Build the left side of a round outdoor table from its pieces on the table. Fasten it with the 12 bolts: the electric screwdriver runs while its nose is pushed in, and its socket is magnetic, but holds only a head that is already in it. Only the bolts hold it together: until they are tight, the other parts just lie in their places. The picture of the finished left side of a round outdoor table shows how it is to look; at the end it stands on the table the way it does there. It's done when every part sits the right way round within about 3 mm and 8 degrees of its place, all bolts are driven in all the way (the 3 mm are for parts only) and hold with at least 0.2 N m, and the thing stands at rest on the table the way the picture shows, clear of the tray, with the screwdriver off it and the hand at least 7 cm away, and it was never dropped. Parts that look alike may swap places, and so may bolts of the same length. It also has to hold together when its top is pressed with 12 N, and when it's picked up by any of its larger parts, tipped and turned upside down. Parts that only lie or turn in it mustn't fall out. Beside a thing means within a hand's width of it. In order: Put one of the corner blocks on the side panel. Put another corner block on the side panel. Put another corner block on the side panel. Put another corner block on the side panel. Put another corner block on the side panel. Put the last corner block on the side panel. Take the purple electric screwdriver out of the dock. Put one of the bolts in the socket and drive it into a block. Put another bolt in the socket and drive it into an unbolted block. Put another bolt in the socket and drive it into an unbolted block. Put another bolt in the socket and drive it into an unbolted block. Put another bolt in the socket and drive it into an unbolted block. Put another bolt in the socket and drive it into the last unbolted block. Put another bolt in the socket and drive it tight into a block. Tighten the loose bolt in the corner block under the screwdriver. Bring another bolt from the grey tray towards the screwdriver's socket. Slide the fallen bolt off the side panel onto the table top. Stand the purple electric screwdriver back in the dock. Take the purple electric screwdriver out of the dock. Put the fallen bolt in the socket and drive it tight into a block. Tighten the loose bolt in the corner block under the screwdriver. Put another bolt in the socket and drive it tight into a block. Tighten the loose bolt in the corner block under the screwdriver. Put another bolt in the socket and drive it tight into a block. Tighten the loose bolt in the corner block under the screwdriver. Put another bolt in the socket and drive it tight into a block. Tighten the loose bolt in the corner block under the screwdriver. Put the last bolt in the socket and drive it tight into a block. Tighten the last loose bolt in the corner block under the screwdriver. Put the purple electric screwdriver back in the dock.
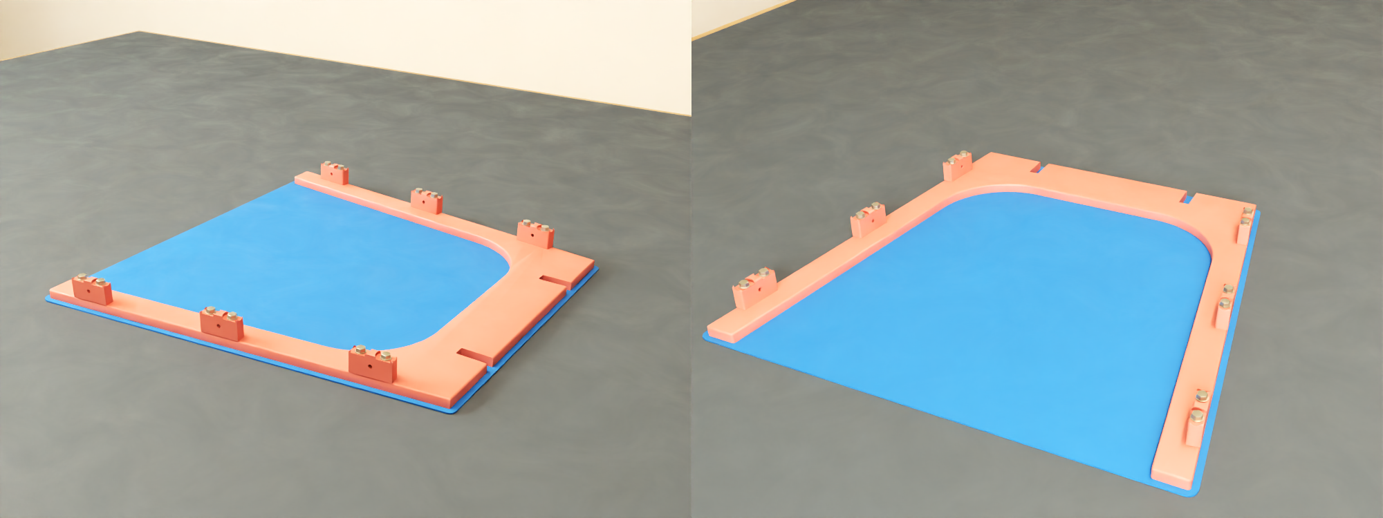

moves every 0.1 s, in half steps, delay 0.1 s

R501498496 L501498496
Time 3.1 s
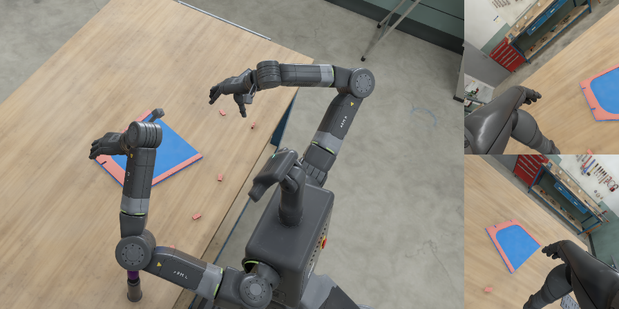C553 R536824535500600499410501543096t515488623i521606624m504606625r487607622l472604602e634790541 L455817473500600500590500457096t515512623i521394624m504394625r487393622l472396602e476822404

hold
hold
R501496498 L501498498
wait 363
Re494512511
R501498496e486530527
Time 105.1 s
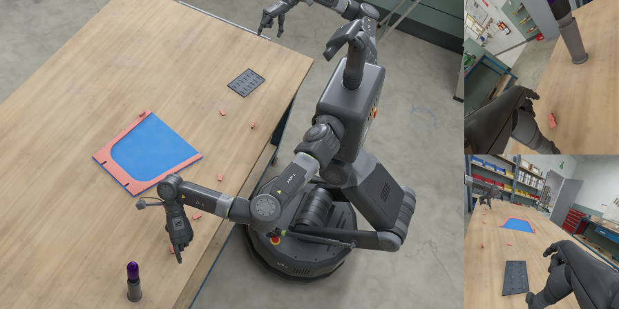C553 R583859671487589456410471467060t516497624i514600624m506543574r490541566l479539559e684845694 L501898445500600500463500593072t516513623i515395624m506456574r490460566l479461559e567844449

Rt499495499
Ri500501500
hold
hold
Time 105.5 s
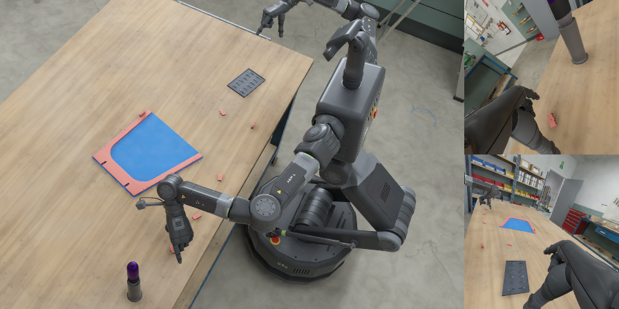C553 R583859671487589456410471467071t515488623i515605624m506543574r490541566l479539559e684845694 L501898445500600500463500593072t516513623i515395624m506456574r490460566l479461559e567844449

L500500500t500490502i500512502
L500504500t500484502i500517499
L500508500t500485500i500516496
L500510500t500489495i500512488
L498510499t500491489i501512484
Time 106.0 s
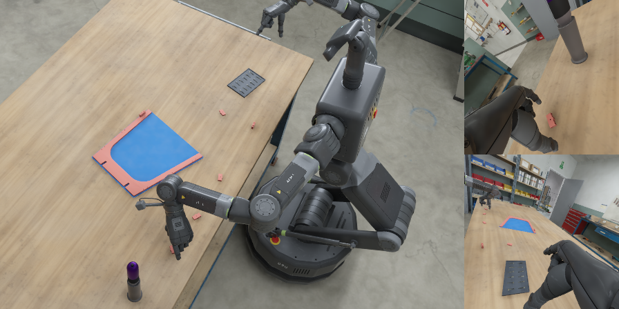C553 R583859671487589456410471467071t515488623i515604624m506543574r490541566l479539559e684845694 L500899445500600500463500593050t516499625i515411623m506456574r490460566l479461559e567844450

L500510500t500489484i501511488
L500508500t500490486i500503493
L502508501t500492492i500503499
L500508500t500496497i500502500
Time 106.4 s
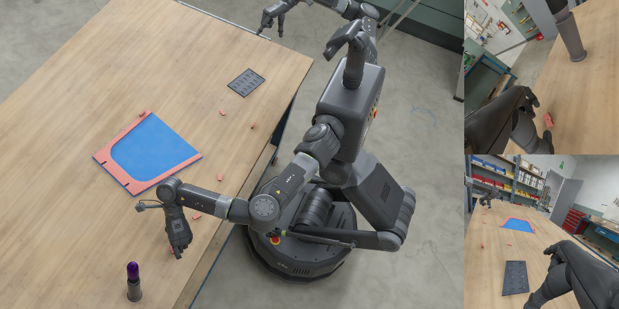C553 R583859671487589456410471467071t515488623i515604624m506543574r490541566l479539559e684845694 L500902445500600500463500593030t516485610i516424608m506456574r490460566l479461559e567845450

L503508500t500497499
L503508500t500497499i500502499r500500499
L503510500t501494499i501504499m500500497r500500497l500500498
L500510500t501493498i501506498
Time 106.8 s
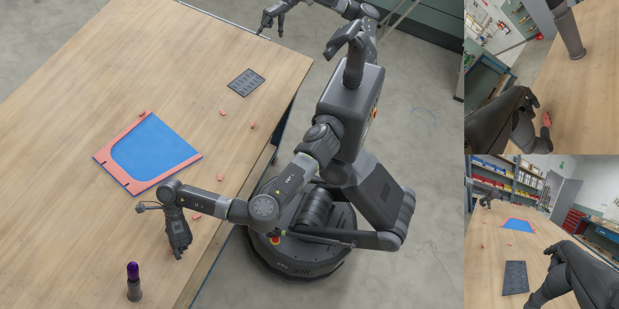C553 R583859671487589456410471467071t515488623i515604624m506543574r490541566l479539559e684845694 L500904445500600500463500593025t516481607i516426608m506456574r490460566l479461559e567846450

L500510500m500500497r500500497l501500497
L500508500t500503501i500497501m500500502r500500502l500500502
L502508501r500500502l500500502
L502508501m500500503l500500502
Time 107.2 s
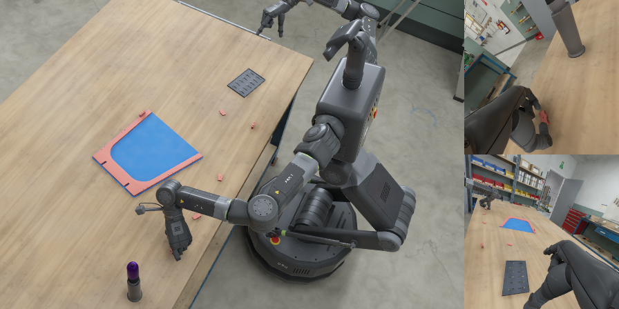C553 R583859671487589456410471467071t515488623i515604624m506543574r490541566l479539559e684845694 L500906445500600500463500593016t517475605i517431606m506456571r490460563l479461557e566847450

Lr500500501l500500501
Lt500501500
L502500501
hold
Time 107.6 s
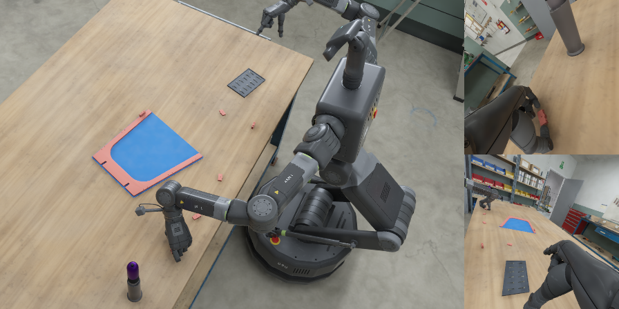C553 R583859671487589456410471467071t515488623i515604624m506543574r490541566l479539559e684845694 L500908445500600500463500593023t517479607i517426608m506456574r490460566l479461559e566847451

L502502501
hold
L500502500
L501502498
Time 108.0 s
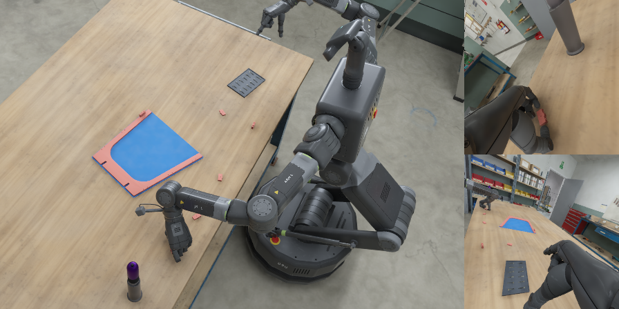C553 R583859671487589456410471467071t515488623i515604624m506543574r490541566l479539559e684845694 L500908445500600500463500593023t517480607i517426608m506456574r490460566l479461560e566847451

Li499500500
L502498501
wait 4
Li500500501
hold
Lt500496500i500503501
Lt500498500i500501500
